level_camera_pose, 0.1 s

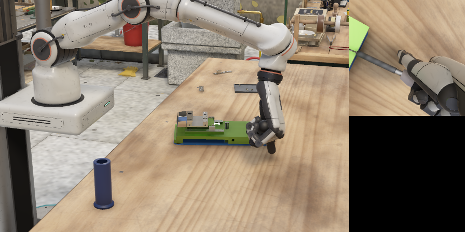R 166 603 1418, -73 69 -4, 65 67 -36, 0, tips 94 135 113, 31 51 94, 8 50 80, -17 50 76, -40 58 88. Base. Camera 1415, 0 34 94, 100 0 0
R541651604427569496565567464000t500500500i500500500m500500500r500500500l500500500 B500500500

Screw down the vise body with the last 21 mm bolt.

R542651605428569496565567464000t497501500i500501497m500502499r499502499l500501499
